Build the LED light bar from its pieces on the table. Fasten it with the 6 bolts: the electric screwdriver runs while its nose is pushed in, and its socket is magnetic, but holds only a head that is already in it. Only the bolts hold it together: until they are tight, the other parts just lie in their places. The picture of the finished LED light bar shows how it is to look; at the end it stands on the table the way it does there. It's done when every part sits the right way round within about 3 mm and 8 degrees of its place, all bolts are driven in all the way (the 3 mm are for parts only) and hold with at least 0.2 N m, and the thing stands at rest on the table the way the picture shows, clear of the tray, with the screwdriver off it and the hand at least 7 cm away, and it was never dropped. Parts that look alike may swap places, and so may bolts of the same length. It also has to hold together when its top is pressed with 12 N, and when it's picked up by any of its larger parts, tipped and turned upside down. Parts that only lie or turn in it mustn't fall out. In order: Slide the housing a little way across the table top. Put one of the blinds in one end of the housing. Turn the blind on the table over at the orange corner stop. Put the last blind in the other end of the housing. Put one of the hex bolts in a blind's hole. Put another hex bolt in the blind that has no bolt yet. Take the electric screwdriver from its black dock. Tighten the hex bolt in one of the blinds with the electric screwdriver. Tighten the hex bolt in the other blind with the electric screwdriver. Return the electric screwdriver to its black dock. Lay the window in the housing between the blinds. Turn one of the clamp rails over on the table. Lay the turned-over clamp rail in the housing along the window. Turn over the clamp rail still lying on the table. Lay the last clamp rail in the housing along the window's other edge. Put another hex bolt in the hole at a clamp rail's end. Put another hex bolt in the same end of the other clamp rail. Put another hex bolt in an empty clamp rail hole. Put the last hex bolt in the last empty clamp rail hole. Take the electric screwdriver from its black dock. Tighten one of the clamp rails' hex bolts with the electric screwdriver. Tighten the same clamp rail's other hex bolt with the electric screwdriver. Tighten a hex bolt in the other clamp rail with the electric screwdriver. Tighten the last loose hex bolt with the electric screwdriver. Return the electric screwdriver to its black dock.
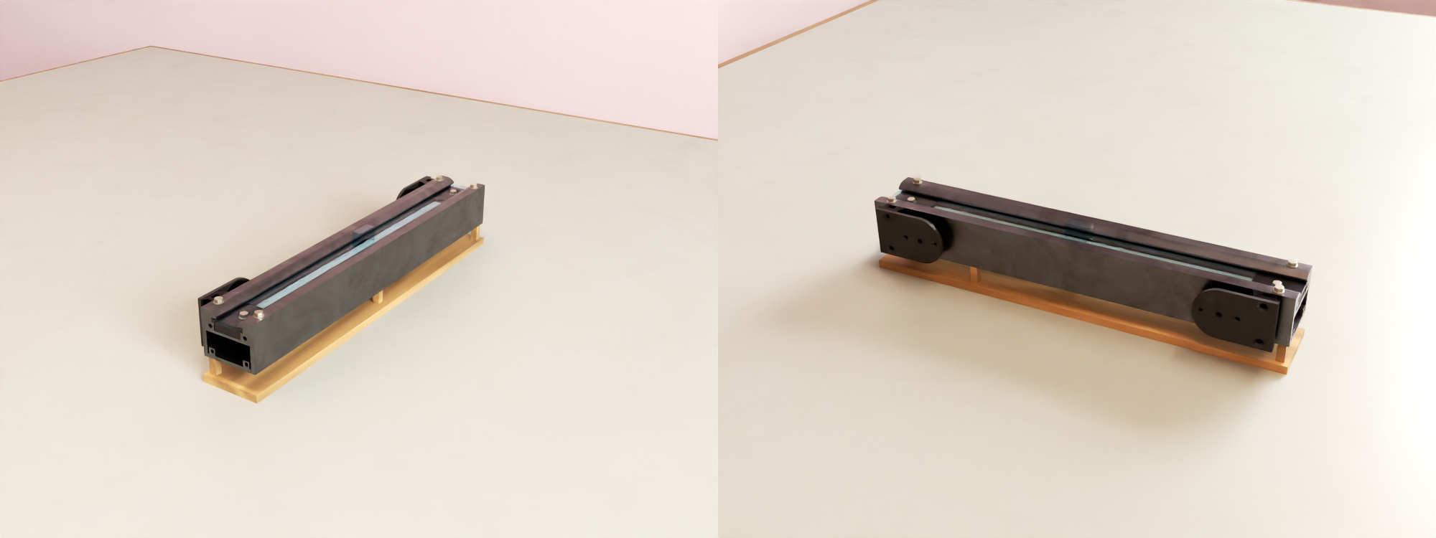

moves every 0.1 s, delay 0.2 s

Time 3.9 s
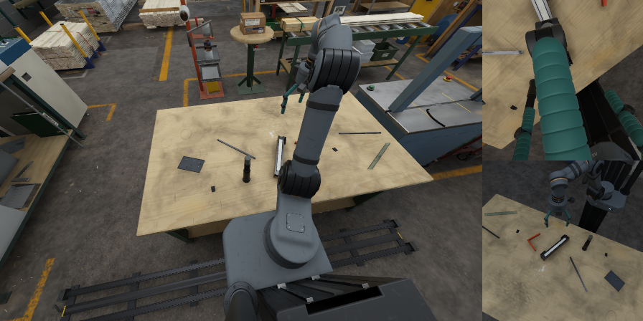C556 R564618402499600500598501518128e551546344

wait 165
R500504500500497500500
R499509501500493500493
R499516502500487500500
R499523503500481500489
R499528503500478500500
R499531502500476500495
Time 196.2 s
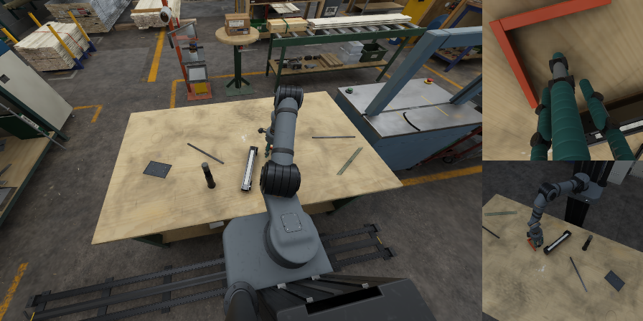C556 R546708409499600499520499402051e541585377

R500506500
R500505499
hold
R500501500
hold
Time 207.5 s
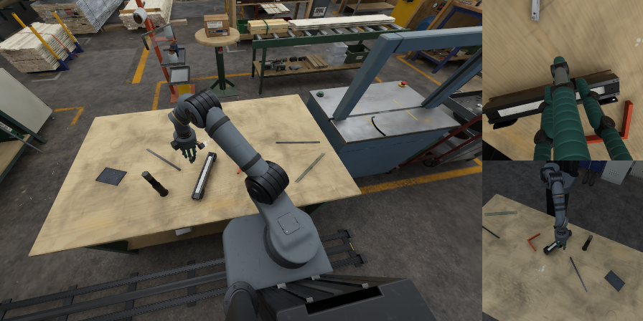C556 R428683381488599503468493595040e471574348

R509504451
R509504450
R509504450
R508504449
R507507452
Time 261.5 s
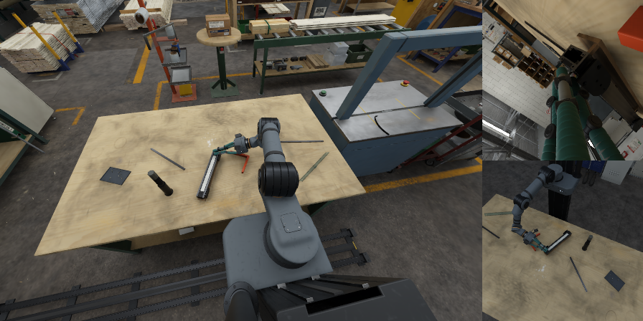C556 R459697403405529493529596497009e529624379

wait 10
R500500500500500500504
hold
hold
R501500500
hold
hold
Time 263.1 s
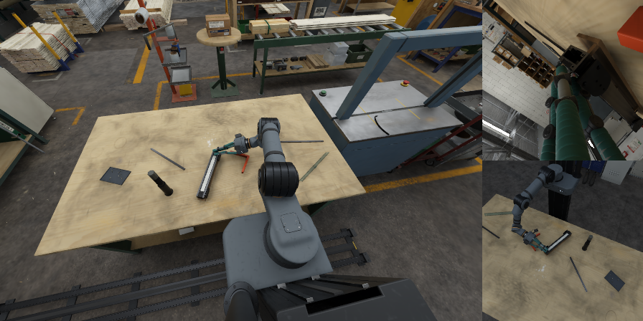C556 R459697403405529493529596497014e529624379

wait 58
R503498500
R507494500
R510487500
R510480499500500500505
R506472500497501498500
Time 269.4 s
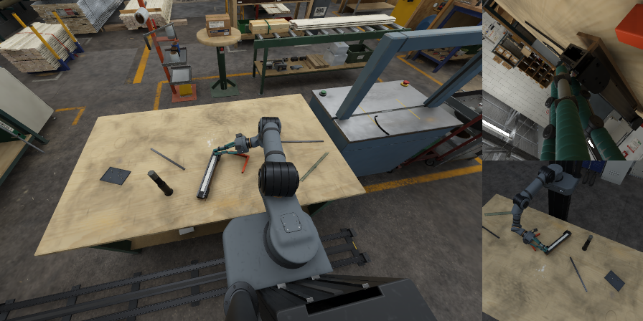C556 R461696403405529493530596497014e530622380

R500466499493502495503
R493472497488503491500
R488485496484506487500
R484496495482508486500
R482500494483509485504
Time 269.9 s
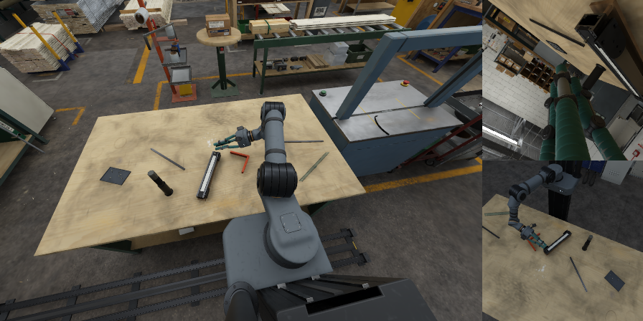C556 R463682403407536494537592487016e530602380

R483501495483510485500
R484502495484511485505
R484502496484512485500
R484501496485513485500
R484501496486515485500
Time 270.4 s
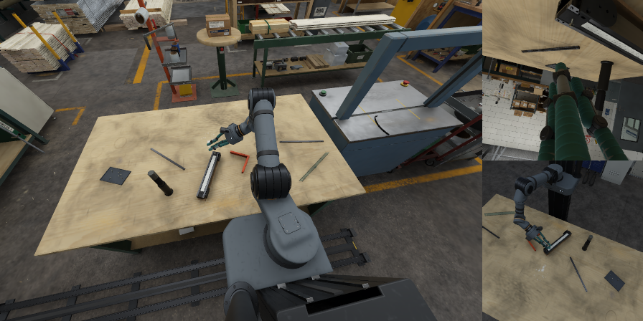C556 R454681400419559494554569452022e516586375

R483501495487516485503
R483501494487516484500
R484502494488516484500
R484502495489517485500
R484501495490518486504
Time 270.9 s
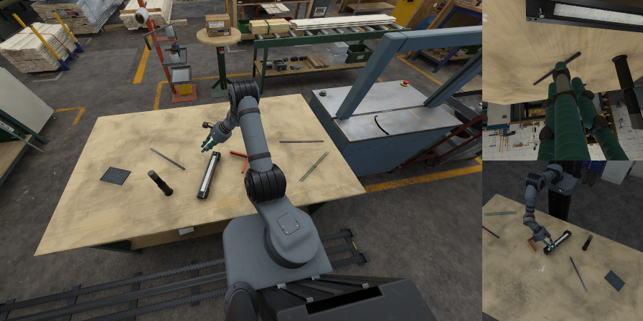C556 R445682397438578495551536422025e500576367

R484501495491519485500
R485501495492520485500
R484501496493520485500
R484501496494520485503
R484502495495521485500
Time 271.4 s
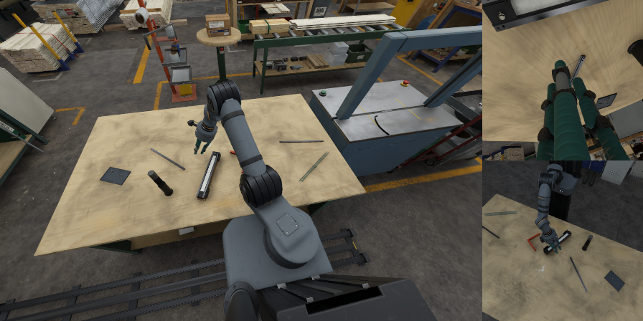C556 R437683394460592497528508404029e485573359

R484501495496521485500
R484500495497521486500
R485500495499521486503
R488500495500518488500
R491500496500513491500
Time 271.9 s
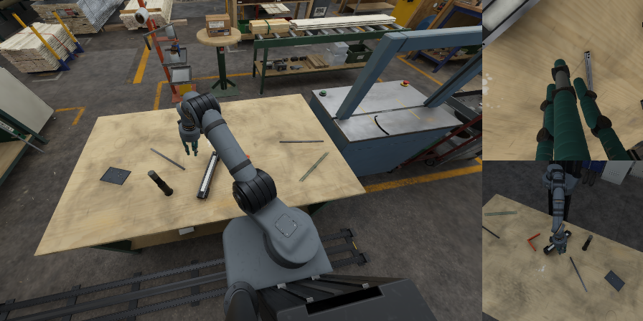C556 R428683391486599498491496400032e469580352

R496500498500508495500
R498501499
hold
R500500500
hold
